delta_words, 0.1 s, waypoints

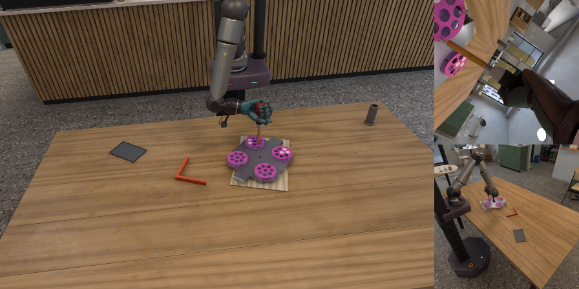R 187 679 989, 71 16 -69, 69 5 72, 0, tips 36 62 103, 20 35 72, 5 34 71, -9 31 66, -22 31 61. Base. Camera 877, -3 62 78, 100 4 0

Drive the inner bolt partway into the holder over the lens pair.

R right 1 down 4 near 3 tipleft 1t498502499i500511484m500509487r500510485l502510489 B500500500
